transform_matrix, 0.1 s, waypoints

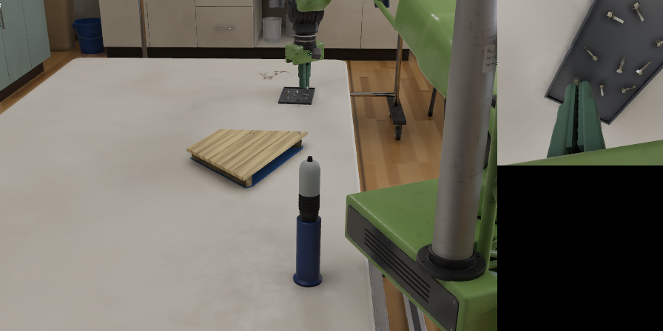R 1104 -123 771, 0 0 -100, -25 97 0, 2. Base. Camera -717 714 1381, 86 -31 -39, -35 -94 -2
matrix: -0.967 -0.254 0.002 1.104 -0.254 0.967 -0.001 -0.123 -0.002 -0.002 -1.000 0.771; gripper: 0.002
base: 0.000 0.000 0.000

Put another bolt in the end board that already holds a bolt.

matrix: -0.904 -0.427 0.002 1.107 -0.427 0.904 -0.001 -0.123 -0.001 -0.001 -1.000 0.770; gripper: 0.000
